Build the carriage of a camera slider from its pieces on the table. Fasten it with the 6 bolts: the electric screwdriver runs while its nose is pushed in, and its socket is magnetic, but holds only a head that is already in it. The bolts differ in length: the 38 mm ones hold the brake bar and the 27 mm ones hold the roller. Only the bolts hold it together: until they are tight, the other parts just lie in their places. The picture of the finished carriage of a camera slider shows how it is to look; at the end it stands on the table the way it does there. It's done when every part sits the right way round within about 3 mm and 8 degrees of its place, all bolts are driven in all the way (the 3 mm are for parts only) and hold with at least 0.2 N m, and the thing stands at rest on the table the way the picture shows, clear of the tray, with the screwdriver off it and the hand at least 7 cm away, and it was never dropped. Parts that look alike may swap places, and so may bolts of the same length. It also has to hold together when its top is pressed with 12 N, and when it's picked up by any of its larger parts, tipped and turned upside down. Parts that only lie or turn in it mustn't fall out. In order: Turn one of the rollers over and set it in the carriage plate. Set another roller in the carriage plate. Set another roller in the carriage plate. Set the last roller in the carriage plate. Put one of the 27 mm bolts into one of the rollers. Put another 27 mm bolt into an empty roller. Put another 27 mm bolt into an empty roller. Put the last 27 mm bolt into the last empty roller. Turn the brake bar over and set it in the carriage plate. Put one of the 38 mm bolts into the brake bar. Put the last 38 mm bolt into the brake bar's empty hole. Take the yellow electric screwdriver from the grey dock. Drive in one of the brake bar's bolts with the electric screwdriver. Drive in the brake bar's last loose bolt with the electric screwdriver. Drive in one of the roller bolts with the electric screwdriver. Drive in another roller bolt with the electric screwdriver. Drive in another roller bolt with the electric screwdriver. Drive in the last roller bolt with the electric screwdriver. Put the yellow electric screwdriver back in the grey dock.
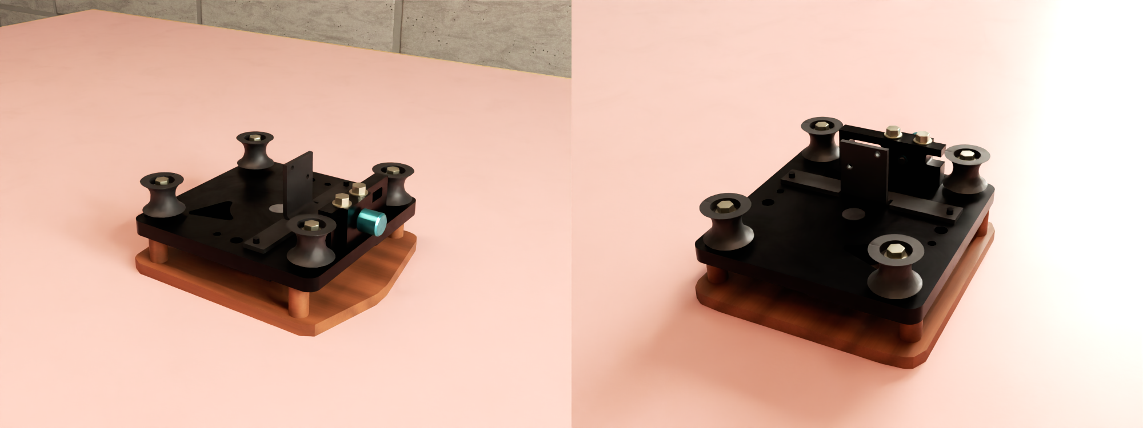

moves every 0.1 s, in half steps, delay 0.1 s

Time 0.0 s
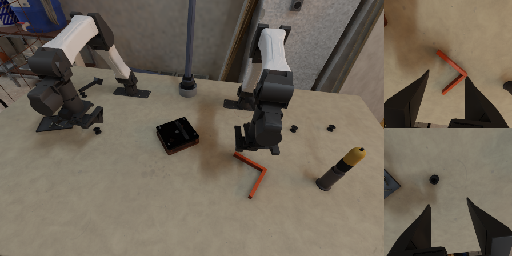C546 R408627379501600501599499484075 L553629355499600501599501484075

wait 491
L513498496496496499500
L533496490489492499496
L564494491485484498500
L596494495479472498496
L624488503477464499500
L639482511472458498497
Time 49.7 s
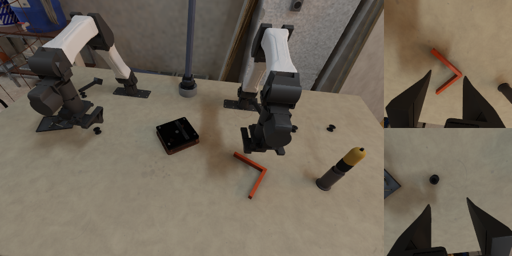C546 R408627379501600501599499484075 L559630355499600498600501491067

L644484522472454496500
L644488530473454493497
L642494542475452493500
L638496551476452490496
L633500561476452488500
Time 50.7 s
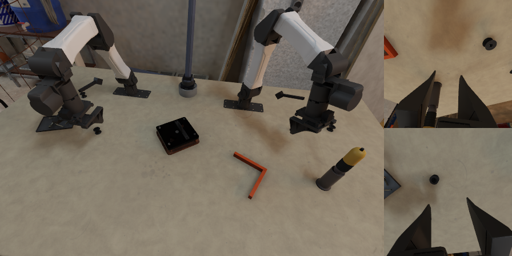C546 R408627379501600501599499484075 L603630373512597480588499548050

L593510596482454482500
L584514594482456480500
L569524586486460481500
L551534573489468484500
L532540553495478489500
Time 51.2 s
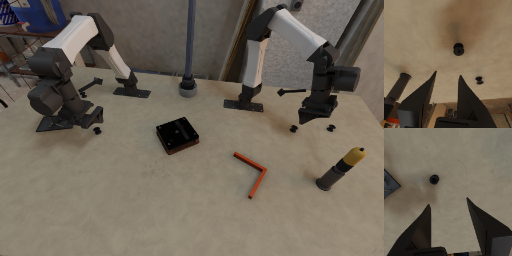C546 R408627379501600501599499484075 L617633390525594478571498571047

L517540535496488493503
L509530518498494494500
L506518507498498494496
hold
hold
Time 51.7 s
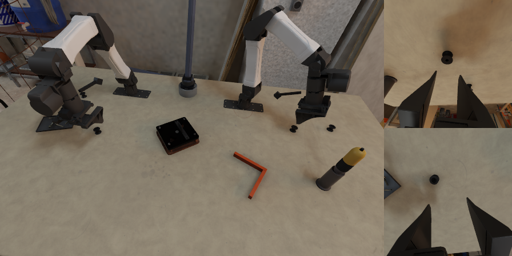C546 R408627379501600501599499484075 L618639396527594480565497576046

hold
hold
L504500505499500496500
hold
hold
hold
hold
hold
hold
hold
hold
hold
hold
hold
hold
hold
hold
L503498503
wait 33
L501508496495500497500
L499524484491500498500
L493544483
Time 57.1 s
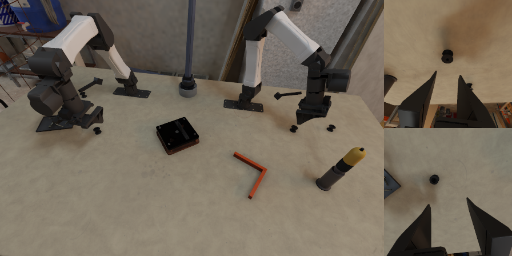C546 R408627379501600501599499484075 L619639395528594479565497576046

L484562488494500502500
L483566492495498504500
L485562492497500505500
L490554495
L494546495499500504500
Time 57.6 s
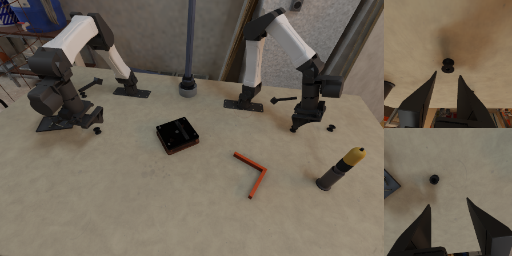C546 R408627379501600501599499484075 L617647395527594478565499576046

L494536495
hold
hold
hold
hold
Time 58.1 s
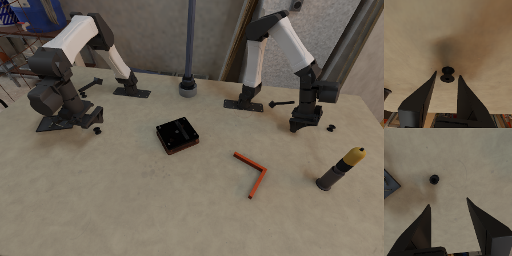C546 R408627379501600501599499484075 L617652395527594478565499576046

hold
hold
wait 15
L491512498499500504460
L491512498499500504460
L491512498499500504460
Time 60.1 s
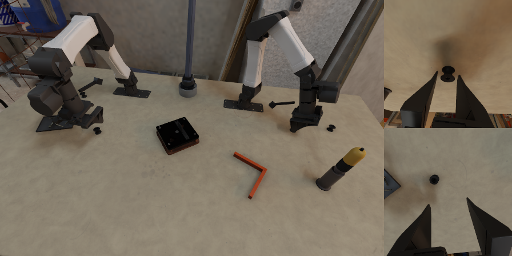C546 R408627379501600501599499484075 L617652395527594478565499576031

L492512500499500504490
L492512500499500504490
L492512500499500504490
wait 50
L491510498
R508510479491506498500 L487492498500498506500
R523524451479514494497 L482468495498498509500
R538538422468520491500 L475442478492498515500
R553552397460526485495 L467416453485500519500
R569558380454530480500 L457410419476504526500
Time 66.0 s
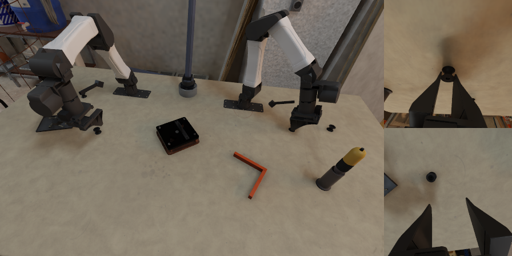C546 R409629375502600496598497480070 L615650395524595478565501576026

R584560369451530477500 L437426393475508535500
R591558365448530472500 L411448382476510547500
R596556365449530469496 L388470383482512558500
R599550369450528465500 L375484387486512565500
R602540372449528461500 L366480392488512566500
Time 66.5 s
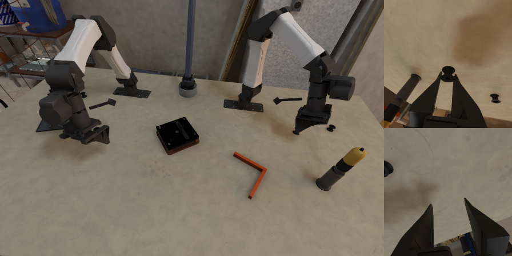C546 R420637359510596472593481469066 L608639378509593465568520570026

R606528377450526458500 L360472393490512565500
R608518385451524454496 L359464396492510565500
R613508394452520452500 L352460400495510566500
R615498401454516449500 L346458408501510566500
R616490414455514447500 L343456419505510567500
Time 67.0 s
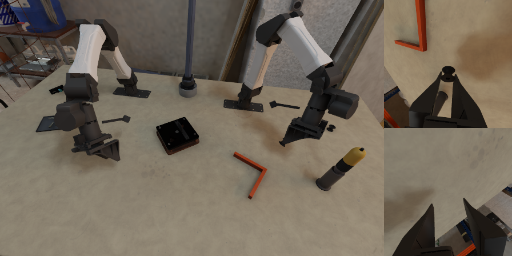C546 R435641343522583448583457466062 L587636361477589461565544563026

R617482424457510446496 L341452428510510568500
R617474436458508443500 L341450436513510567500
R616466447460504443500 L343448442518510568500
R615458460463500440500 L343446448522510567500
R617452474465496439495 L343446457526512565500
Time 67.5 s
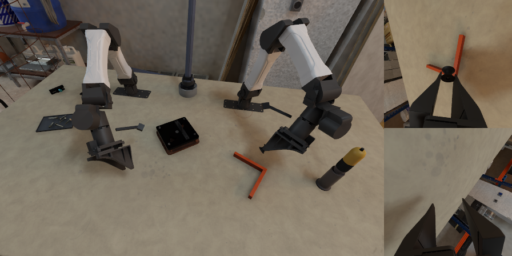C546 R451638333537563431568431473058 L563631349448579468554560559026

R615446487467492437500 L346446464531512564500
R615442500469490438500 L350446473535512561500
R611440515471486438500 L354444480538514560500
R606436527473482437496 L357444490542514557500
R600432543474478439500 L359444496543514554500
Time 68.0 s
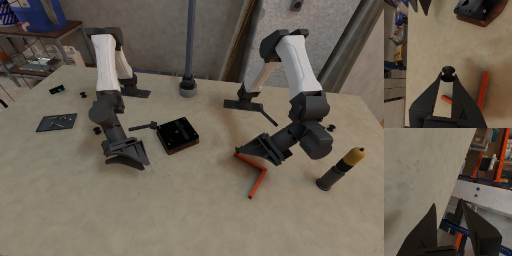C546 R468630332553538425545412487049 L539624344425564483541566563026

R594428558476476438500 L361446501544516552500
R587426570476472440500 L366450506546516549500
R583426584479470442495 L374454506544516543500
R576432588482470445500 L388462508542516538500
R570440588486472452500 L404470507539514532500
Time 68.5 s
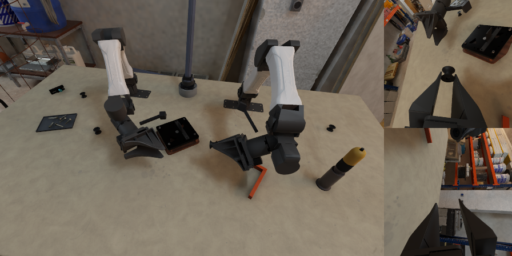C546 R481621341569512428519402501044 L518618344411546503534561571026

R568456576492476459500 L424478506533512526500
R568472559497480468500 L443484504527508519500
R565478537498484478500 L463488501
R559482516497488484500 L477492499
R545488503
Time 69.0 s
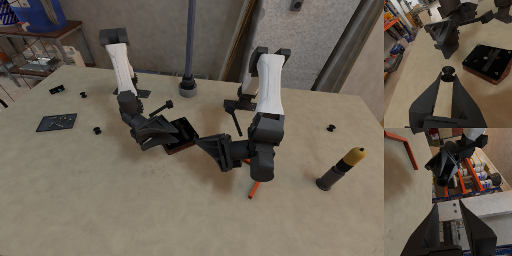C546 R492613351577495437499400507044 L506615346408535515533555577026

R529488493
hold
hold
R508494491497500497500
hold
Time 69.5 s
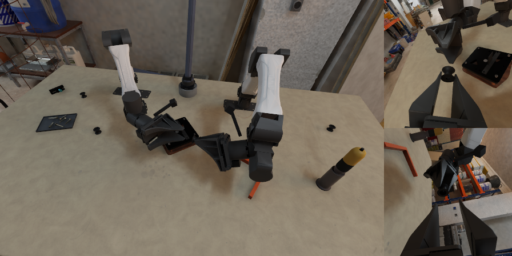C546 R496612352579493439497400507044 L506615346407534515532553578026

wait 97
R508498491
R517494487496502493500
R528494481495502491500
R543500475
R554508472497500490500
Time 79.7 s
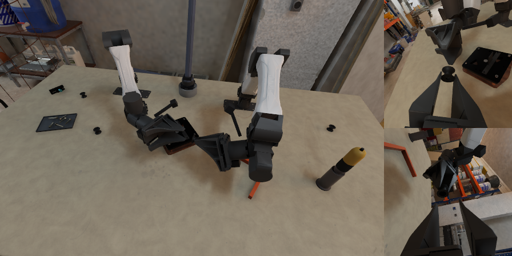C546 R497612351579492439496400507044 L506615346407534515532553578026

R555512473498500494500
R550514477
R540510480
R533504484
R523500487499502498500
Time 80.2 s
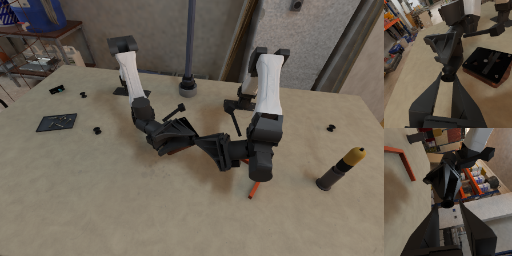C546 R504614348579490440494401508044 L506615346407534515532553578026

hold
R512504490
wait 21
R503512491501500502500
R501514489
R499516488501500504500
R499520488
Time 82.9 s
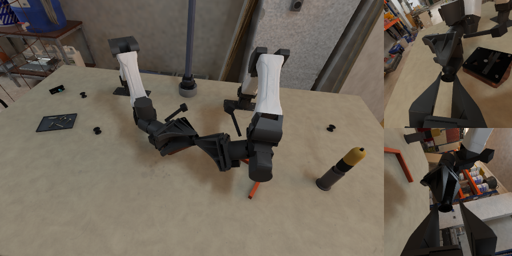C546 R506613347579489440493401510044 L506615346407534515532553578026

hold
hold
R502518491501498504500
hold
hold
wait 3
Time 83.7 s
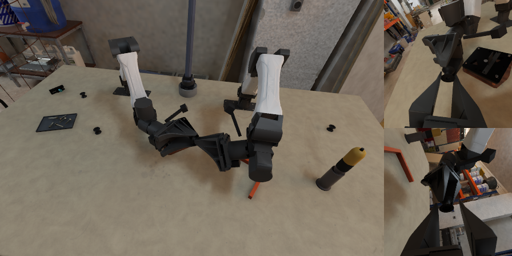C546 R505613347579489440494401510044 L506615346407534515532553578026

hold
hold
hold
hold
hold
hold
hold
hold
hold
hold
hold
hold
hold
R502516491503500503460
R502516491503500503460
R502512491501500502471
R502512493
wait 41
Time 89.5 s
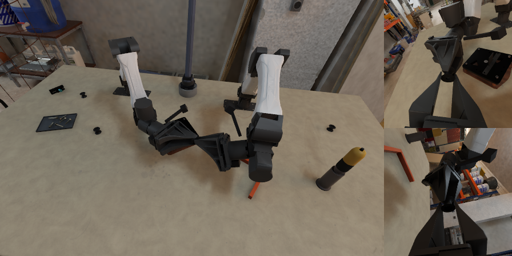C546 R505614347579489440494401510026 L506614346407534515532553578026

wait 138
L495502497503502503520
hold
hold
hold
hold
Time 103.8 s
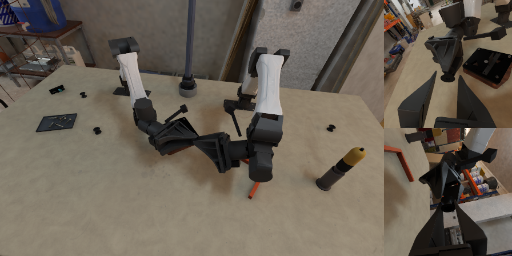C546 R505614346579489440494401510026 L506614346407533515532553579046

hold
R493516496500502506500 L509506495501502502500
R479522498498506515500 L533512490497502497500
R477526494495510526500 L561518482489500493500
R487524485492512538500 L592524473481496487500
R498520478491514547500 L624526474473490479500
R505512474489514553500 L645524489464486469500
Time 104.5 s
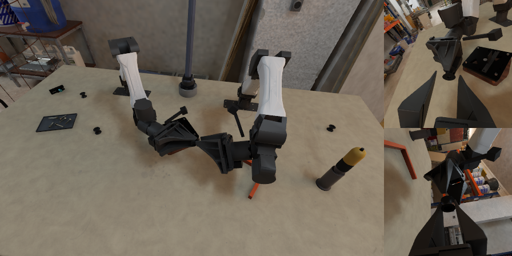C546 R505617346579493439500401511026 L509614344407534514532555577046

R509508472486512558500 L655522509460484462500
R507508473485510563500 L658520528457484454500
R507512481486506565500 L659516543456482450500
R503518491489502568500 L659516543457482446500
R498522499491500569500 L659528538458482443500
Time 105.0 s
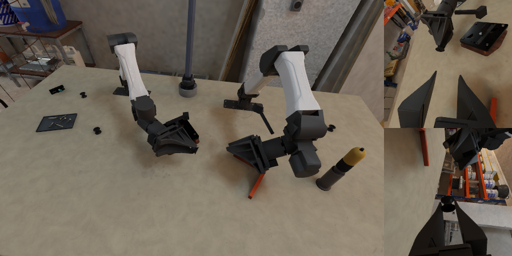C546 R505620342575511434527405515026 L534618343413549497532561572046

R490524503491498569500 L663544535466482441500
R483520511493496569500 L666552532470482440500
R478516519493492569500 L670552531473482437500
R474510524493490569500 L672546533477482436500
R469504530493486569500 L671540537481484437500
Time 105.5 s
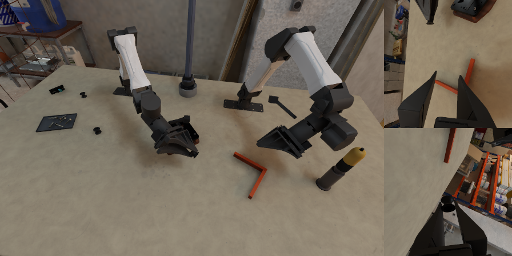C546 R505626342568532434556419519026 L560622349430568477539563567046

R463498536493484567500 L673536541485484436500
R457494540493482567500 L672534545490484436500
R453490545495478566500 L672532552495484439500
R450488550496476566500 L671528558497484440500
R449484553496474564500 L675520557499484440500
